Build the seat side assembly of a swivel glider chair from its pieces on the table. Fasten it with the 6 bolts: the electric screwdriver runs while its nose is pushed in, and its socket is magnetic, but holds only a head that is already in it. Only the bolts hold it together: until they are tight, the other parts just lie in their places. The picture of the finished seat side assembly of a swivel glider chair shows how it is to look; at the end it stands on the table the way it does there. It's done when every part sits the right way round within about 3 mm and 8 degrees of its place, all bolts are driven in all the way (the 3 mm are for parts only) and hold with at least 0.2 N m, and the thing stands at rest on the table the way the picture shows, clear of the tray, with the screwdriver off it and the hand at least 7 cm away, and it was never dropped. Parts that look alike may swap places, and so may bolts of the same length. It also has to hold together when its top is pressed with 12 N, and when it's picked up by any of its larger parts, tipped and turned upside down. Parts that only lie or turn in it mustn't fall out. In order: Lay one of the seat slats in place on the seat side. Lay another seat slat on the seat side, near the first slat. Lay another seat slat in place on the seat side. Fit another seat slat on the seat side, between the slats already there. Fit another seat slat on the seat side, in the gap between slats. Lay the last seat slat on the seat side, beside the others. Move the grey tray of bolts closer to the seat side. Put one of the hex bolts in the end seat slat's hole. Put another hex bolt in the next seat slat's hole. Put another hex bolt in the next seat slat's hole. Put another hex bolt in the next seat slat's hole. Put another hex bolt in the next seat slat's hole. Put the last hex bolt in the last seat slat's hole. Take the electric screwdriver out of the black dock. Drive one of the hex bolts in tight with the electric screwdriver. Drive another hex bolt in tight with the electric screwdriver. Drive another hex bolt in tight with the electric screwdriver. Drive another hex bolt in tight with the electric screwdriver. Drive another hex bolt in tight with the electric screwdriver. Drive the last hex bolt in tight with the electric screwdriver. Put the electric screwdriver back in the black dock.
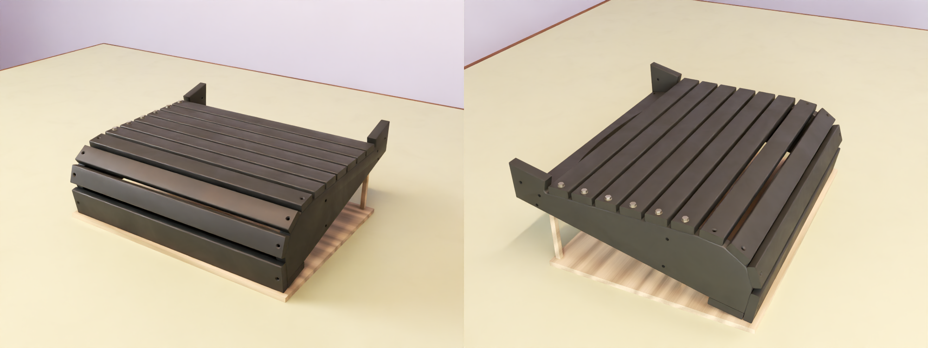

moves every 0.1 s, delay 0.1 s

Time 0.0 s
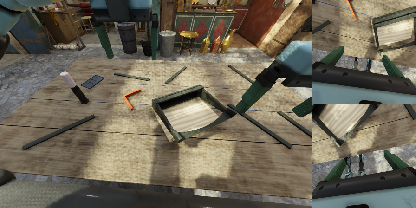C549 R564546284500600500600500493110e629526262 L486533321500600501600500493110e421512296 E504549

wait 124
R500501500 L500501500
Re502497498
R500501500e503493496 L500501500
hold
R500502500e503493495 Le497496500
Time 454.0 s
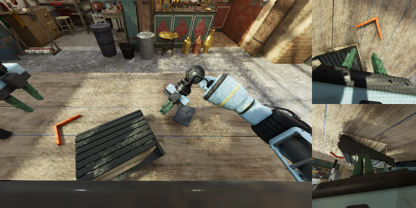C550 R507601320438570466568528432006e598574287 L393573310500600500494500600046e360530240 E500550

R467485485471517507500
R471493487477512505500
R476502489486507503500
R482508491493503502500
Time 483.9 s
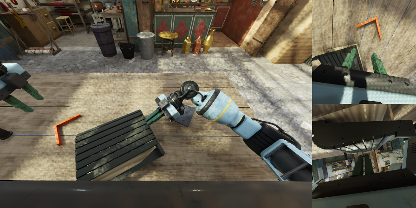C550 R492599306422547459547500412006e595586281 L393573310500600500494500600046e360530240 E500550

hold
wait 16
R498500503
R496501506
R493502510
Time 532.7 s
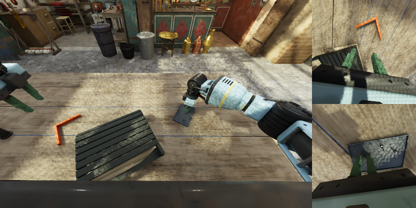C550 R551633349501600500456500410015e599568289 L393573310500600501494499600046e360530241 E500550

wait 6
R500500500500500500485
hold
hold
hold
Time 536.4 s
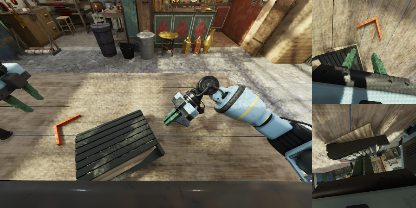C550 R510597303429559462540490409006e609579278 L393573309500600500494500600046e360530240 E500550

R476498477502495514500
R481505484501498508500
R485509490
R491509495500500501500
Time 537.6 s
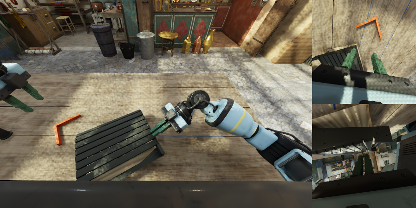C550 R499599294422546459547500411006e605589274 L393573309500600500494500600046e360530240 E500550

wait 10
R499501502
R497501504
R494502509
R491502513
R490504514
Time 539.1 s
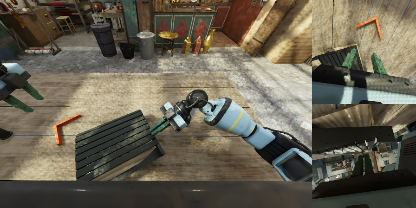C550 R497600296422546459547500411006e603589275 L393573310500600500494500600046e360530240 E500550

R492506511
R495506507
R498504503
R500503501
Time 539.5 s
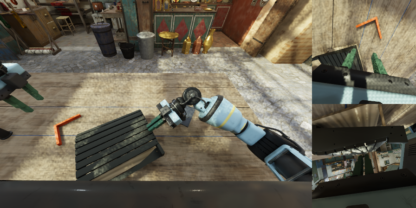C550 R494602300422546458547500412006e598589278 L393573309500600500494500600046e360530240 E500550

hold
hold
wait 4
R500501500
R500502500
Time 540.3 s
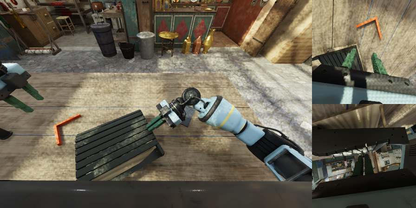C550 R494602301422546459547500411006e598590278 L393573309500600500494500600046e360530240 E500550

R500503500
R500504500
R500504500
R500503500
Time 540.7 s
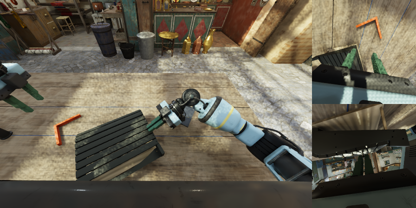C550 R494604301422546459547500411006e598590277 L393573309500600500494500600046e360530240 E500550

R500504500
R500500500
hold
hold
hold
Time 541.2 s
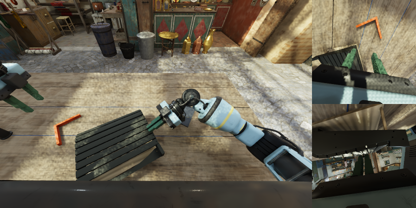C550 R494604300422546459547500411006e598590277 L393573309500600500494500600046e360530240 E500550

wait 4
R500501500
R499502500
hold
R499502499
R499502499
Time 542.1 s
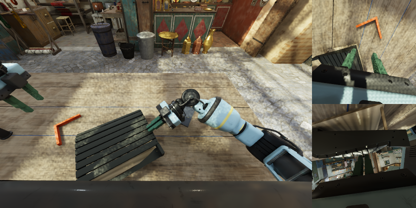C550 R494604301421546459547500411006e598590277 L393573310500600500494500600046e360530240 E500550

R499501500
R499500500498500504500
R501500501496500508500
R502500501494500511500
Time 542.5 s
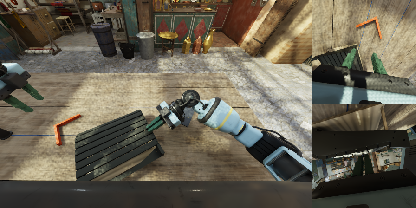C550 R494604301420543458546500411006e598591277 L393573310500600500494500600046e360530240 E500550

R502500501494500512500
R502500501494500512500
R502500501495500511500
R502500501496500507500
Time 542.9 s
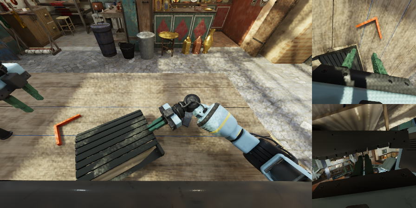C550 R495604301414525455547500412006e597597272 L393573309500600500494500600046e360530240 E500550

hold
R500500500500500500500
hold
hold
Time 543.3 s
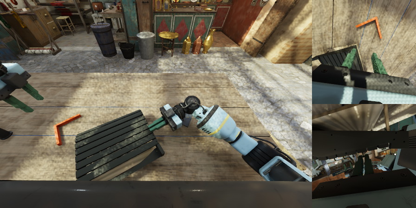C550 R495604301413520454547500412006e596599270 L393573310500600500494500600046e360530240 E500550

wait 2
R500501500499500501500
R500502500
R500503500
R500503500
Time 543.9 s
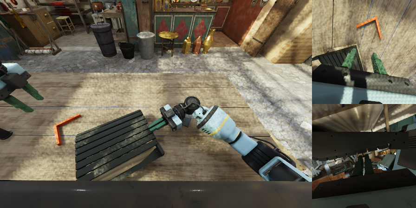C550 R495605301413519454547500411006e596599270 L393573309500600500494500600046e360530240 E500550

R500503500
R500503500
R500503500
R500500500500500500500
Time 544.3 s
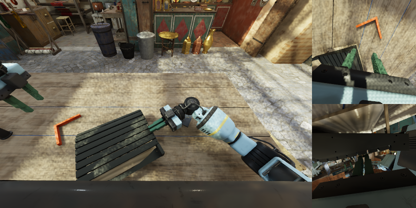C550 R495606301413519454547500412006e595599270 L393573310500600500494500600046e360530240 E500550

hold
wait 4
R500500500500500500515
R500500500500500500505
hold
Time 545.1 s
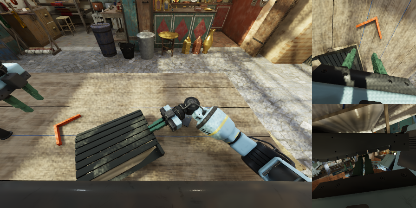C550 R495606301413519454547500412008e595599270 L393573309500600500494500600046e360530240 E500550

hold
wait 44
R501499500
R503497501
R508493504501500497500
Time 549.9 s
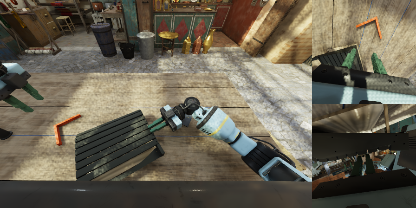C550 R495605301413519454547500412011e595599270 L393573309500600500494500600046e360530240 E500550

R513490507502500494517
R521491511505500487500
R528494515507501479500
R534500519510502473500
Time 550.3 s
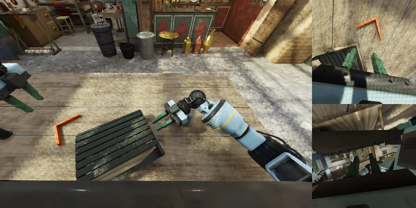C550 R502602305417533456546498411028e600594273 L393573309500600500494500600046e360530240 E500550

R538508521511503469500
R540515524512503467500
R542520525513504467500
R543522525513504467500
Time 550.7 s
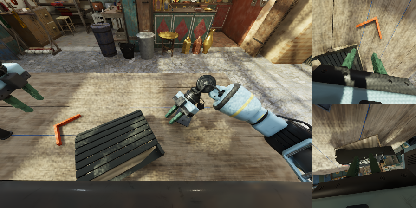C550 R519606314440573468540493409028e607579279 L393573310500600500494500600046e360530240 E500550

R544522525513505467500
R542521525514505469500
R540520524514504471500
R533521519511503476500
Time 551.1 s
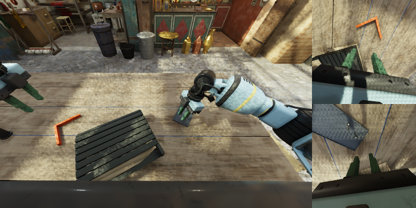C550 R537615325479597489530495405028e609569283 L393573309500600500494500600046e360530240 E500550

R523523514508503483500
R513524508505502490500
R505524503
R501519500
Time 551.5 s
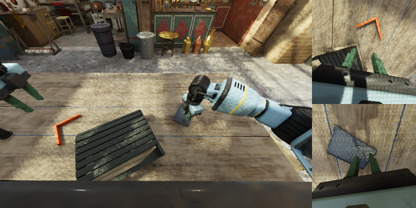C550 R546625330500600499526499403028e608568284 L393573309500600500494500600046e360530240 E500550

R500512500
R500506500
hold
hold
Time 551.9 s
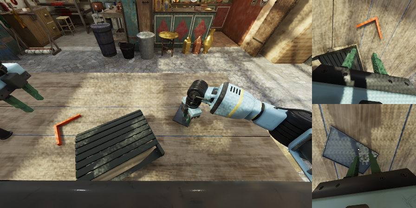C550 R546630330500600499526499404028e607570284 L393573309500600500494500600046e360530240 E500550

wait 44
R498500500501499500483
R495501499
R492502498
R489502497500499500500
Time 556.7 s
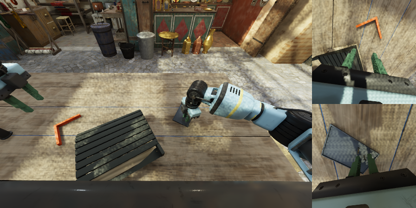C550 R545630330500600500527500404013e607571284 L393573310500600500494500600046e360530240 E500550

R490502497
R493503498
R496502499
hold
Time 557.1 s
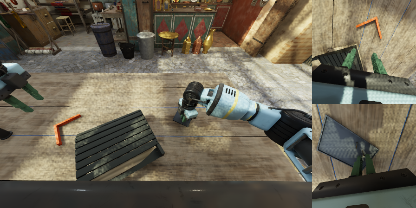C550 R541631329500600500528500404011e604572285 L393573310500600500494500600046e360530240 E500550

hold
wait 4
R500501500
R500503500
R500504499
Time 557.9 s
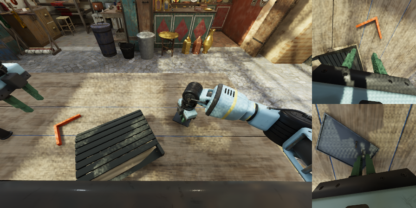C550 R541631329500600500528500404011e604572285 L393573310500600500494500600046e360530240 E500550

R500504499500499500500
R500503500
R500503500
R500503500
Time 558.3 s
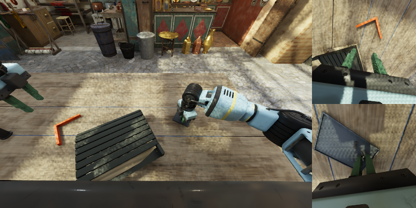C550 R541633329500600500529500404011e604572285 L393573309500600500494500600046e360530240 E500550

R500503500
R500503500
R500500500
hold
hold
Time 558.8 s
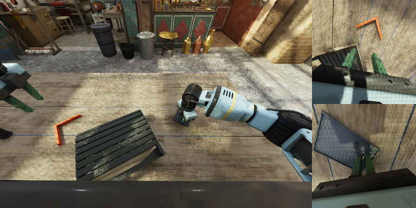C550 R541633329500600500529500404011e604573285 L393573310500600500494500600046e360530240 E500550

hold
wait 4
R500500500500500500489
hold
hold
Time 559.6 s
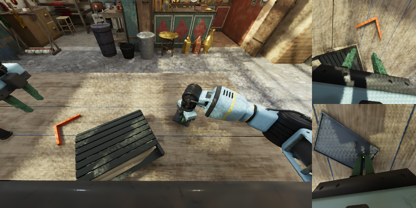C550 R541633329500600500529500404007e604573285 L393573310500600500494500600046e360530240 E500550

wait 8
R500498500
R500495500
R500488500
R500480499
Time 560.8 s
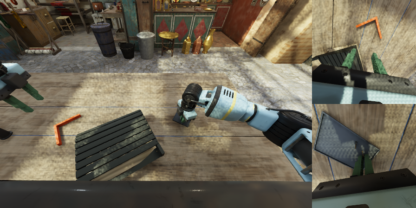C550 R541632329500600500529500404006e604572285 L393573309500600500494500600046e360530240 E500550

R496474496498500502500
R491471491496499506500
R484472483493497512500
R477474475491496519500
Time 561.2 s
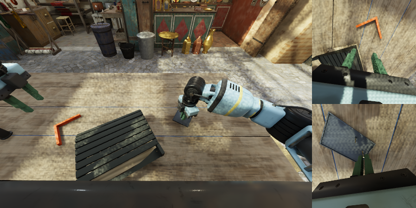C550 R539622327496600498529499404006e605569286 L393573309500600500494500600046e360530240 E500550

R471475468489496524500
R469475464488495527500
R468475463487495528500
R468474463488495529500
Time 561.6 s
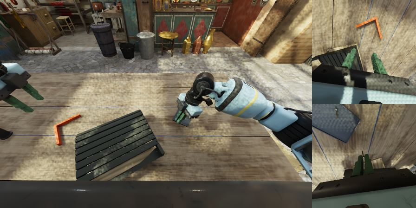C550 R527611314465592482537496407006e610571282 L393573310500600500494500600046e360530240 E500550

R468474464489496529500
R468474464489496528500
R470479468490496525500
R473487473492497521500
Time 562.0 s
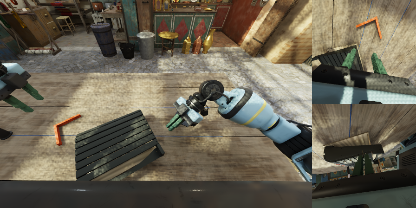C550 R514600299434567465544497410006e612580275 L393573310500600500494500600046e360530240 E500550

R478496479495499514500
R483505485498500508500
R488509491499500503500
R492508495
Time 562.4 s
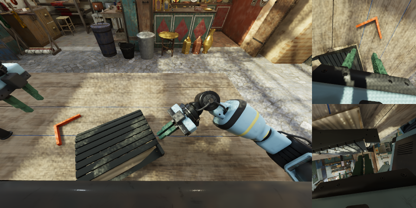C550 R504597289422548459547500412006e610588270 L393573309500600500494500600046e360530240 E500550

R495505497
hold
R500501500
hold
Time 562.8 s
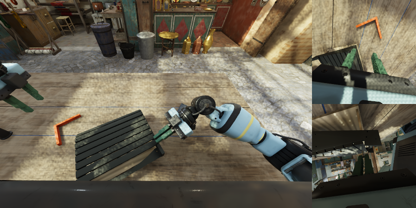C550 R502600288422547459547500412006e609590270 L393573310500600500494500600046e360530240 E500550

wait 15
R499500501
R497500504
R495501508
R492502512
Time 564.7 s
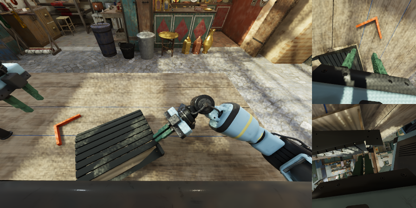C550 R501600289422547458547500412006e608590271 L393573310500600500494500600046e360530240 E500550

R491503514
R492505512
R495506508
R497505504
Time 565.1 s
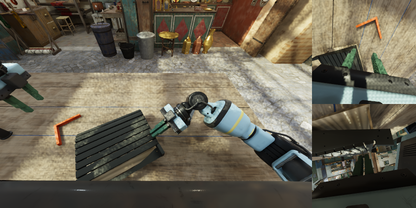C550 R498601294422547458547500412006e603590274 L393573309500600500494500600046e360530240 E500550

R499503501
R500502500
hold
hold
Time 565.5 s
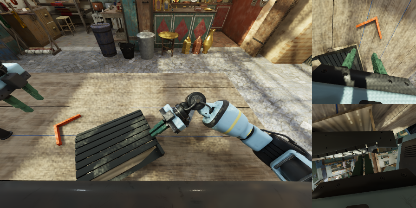C550 R497603295422547459547500412006e602591274 L393573310500600500494500600046e360530240 E500550

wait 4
R499502500
R499503500
R500504500
R500504500
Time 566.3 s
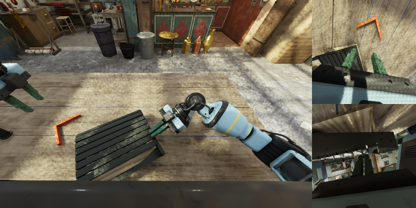C550 R497603295422547459547500412006e602591274 L393573309500600500494500600046e360530240 E500550

R500504500
R500500500
hold
hold
hold
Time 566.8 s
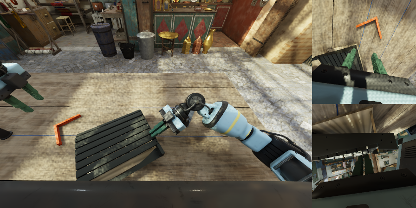C550 R497604295422547459547500412006e602591274 L393573309500600500494500600046e360530240 E500550

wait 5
R500501500
R499502499
hold
R498502499500500500500
hold
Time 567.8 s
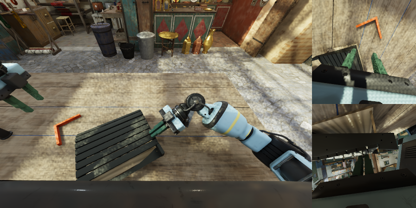C550 R497604295422547459547500412006e602592274 L393573310500600500494500600046e360530240 E500550

R499501500499500502500
R501500500497500507500
R502500500495500510500
R502500501494500512500
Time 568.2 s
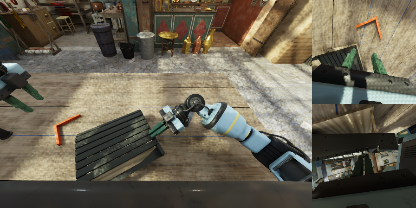C550 R497604294420543458547500412006e602593272 L393573309500600500494500600046e360530240 E500550

R502500502493500512500
R502500502494500511500
R502500501496500508500
R501500500498500504500
